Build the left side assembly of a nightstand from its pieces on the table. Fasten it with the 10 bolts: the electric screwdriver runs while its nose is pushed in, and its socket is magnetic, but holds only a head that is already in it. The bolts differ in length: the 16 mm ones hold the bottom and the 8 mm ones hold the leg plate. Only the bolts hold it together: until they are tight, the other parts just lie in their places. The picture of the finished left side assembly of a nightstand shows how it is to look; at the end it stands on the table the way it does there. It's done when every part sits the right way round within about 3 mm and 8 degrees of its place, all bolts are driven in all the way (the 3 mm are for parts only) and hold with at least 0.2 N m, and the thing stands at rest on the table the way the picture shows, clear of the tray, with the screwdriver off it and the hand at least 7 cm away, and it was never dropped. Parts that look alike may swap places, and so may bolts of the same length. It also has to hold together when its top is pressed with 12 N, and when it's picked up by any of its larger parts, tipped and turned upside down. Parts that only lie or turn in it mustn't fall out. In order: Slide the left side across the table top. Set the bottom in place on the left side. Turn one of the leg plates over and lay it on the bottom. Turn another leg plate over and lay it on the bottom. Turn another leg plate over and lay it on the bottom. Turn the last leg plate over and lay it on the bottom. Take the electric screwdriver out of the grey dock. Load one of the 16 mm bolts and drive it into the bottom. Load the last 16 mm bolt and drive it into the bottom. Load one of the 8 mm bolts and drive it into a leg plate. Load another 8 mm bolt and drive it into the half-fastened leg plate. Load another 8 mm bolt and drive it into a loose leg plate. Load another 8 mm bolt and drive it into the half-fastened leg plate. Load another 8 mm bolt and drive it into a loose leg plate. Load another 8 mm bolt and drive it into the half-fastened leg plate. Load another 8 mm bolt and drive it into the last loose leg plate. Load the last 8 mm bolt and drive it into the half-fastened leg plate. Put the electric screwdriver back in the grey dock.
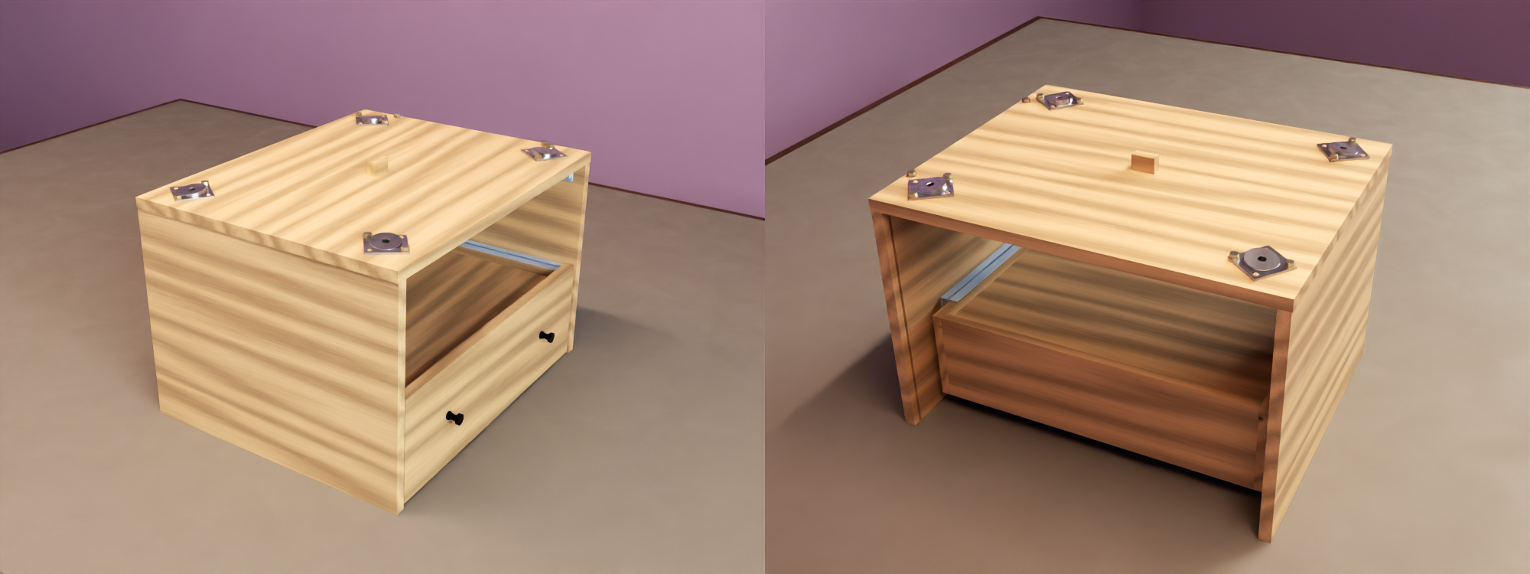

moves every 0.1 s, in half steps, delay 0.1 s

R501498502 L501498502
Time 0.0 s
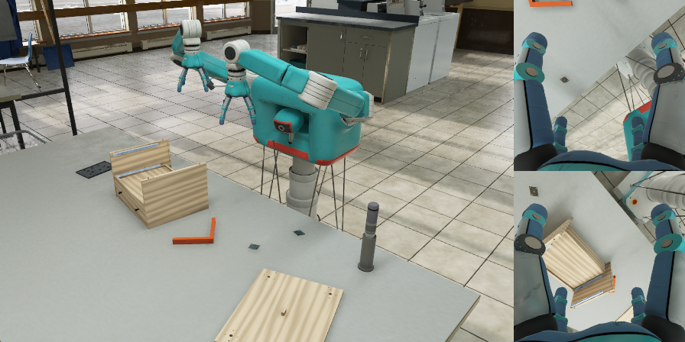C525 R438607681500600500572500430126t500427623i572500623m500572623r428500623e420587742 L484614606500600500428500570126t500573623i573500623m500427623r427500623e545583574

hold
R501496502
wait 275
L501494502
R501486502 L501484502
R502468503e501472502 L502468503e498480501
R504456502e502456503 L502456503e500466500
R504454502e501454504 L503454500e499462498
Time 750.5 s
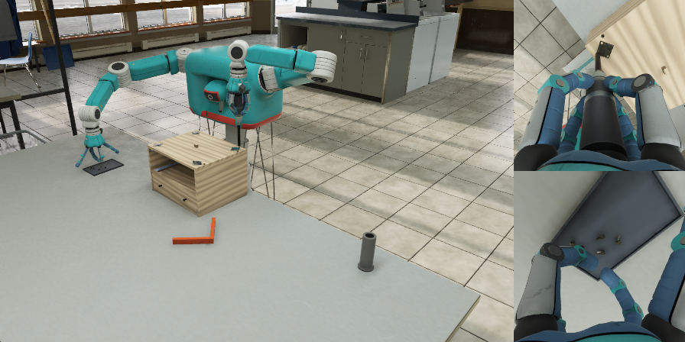C525 R326693693501600500572500431008t500489611i596500608m500511611r408500612e342613759 L483619636498600500443499418022t500516622i517500622m500480622r481500622e555578634

Lt499475483i466507474m495530480r537507471
L501502502t499475483i466507474m495530480r537507471
Lt499475483i466507474m495530480r537507471
Lt499475483i466507474m495530480r537507471
Lt499475483i466507474m495530480r537507471
Lt499476483i466507474m495530480r537507471
Lt499476483i466507474m495530480r537507471
Lt499475483i466507474m495530480r537507471
L501498502t499475483i466507474m495530480r537507471
L501494502t499476483i466507474m495530480r537507470
L501492502t499476483i466507474m495530480r537507470
L501490502t499475483i466507474m495530480r537507471
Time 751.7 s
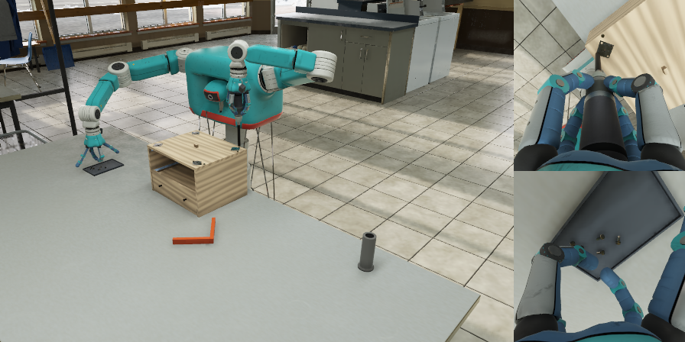C525 R326693693501600500572500431008t500489611i596500608m500511611r408500612e342613759 L483619636498600500443498418022t500516622i517500622m500480622r481500622e555578634

Lt499475483i466507474m495530480r537507471
Lt499475483i466507474m495530480r537507471
Lt499476483i466507474m495530480r537507470
L501496502t499476483i466507474m495530480r537507470
L501498502t499475483i466507474m495530480r537507471
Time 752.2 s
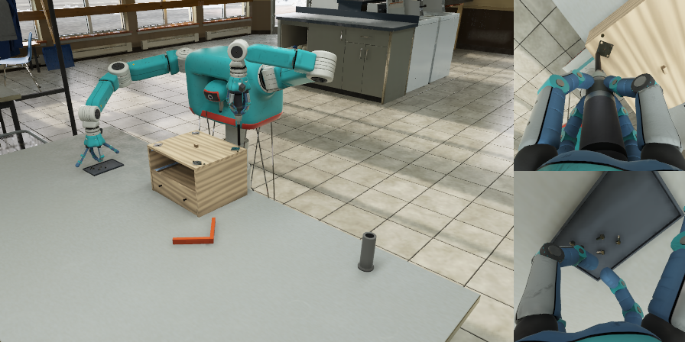C525 R326693693501600500572500431008t500489611i596500608m500511611r408500612e342613759 L483618636498600500443499418022t500516622i517500622m500480622r481500622e555578634

Lt499475483i466507474m495530480r537507471
L501498502t499475483i466507474m495530480r537507471
L501500502t499476483i466507474m495530480r537507470
L501500502t499476483i466507474m495530480r537507470
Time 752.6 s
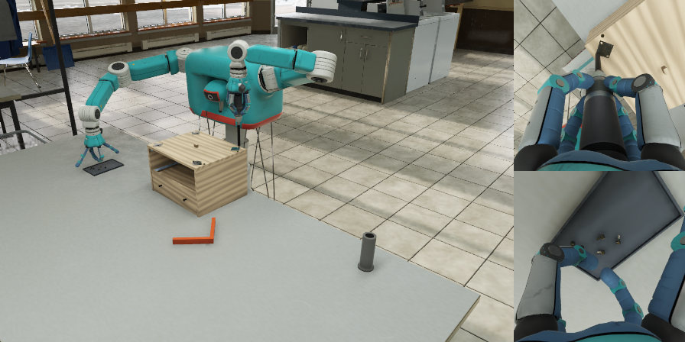C525 R326693693501600500572500431008t500489611i596500608m500511611r408500612e342613759 L483619636498600500443499418022t500516622i517500622m500480622r481500622e555578634

L501500502t499475483i466507474m495530480r537507471
L503502501t499475483i466507474m495530480r537507471
Lt499476483i466507474m495530480r537507471
L501500502t499476483i466507474m495530480r537507471
Lt499476483i466507474m495530480r536507471
Lt499476483i466507474m495530480r537507471
Lt499476483i466507474m495530480r537507470
